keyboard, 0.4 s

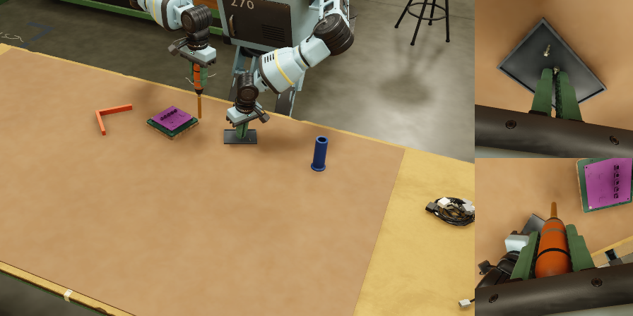R -108 920 1494, 0 100 0, -75 0 66, 31. L 30 1145 1511, -8 99 12, -82 0 -58, 7. Base. Camera 1161, 1 64 77, 100 -2 0

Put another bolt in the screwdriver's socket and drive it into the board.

R> x31 L> x7
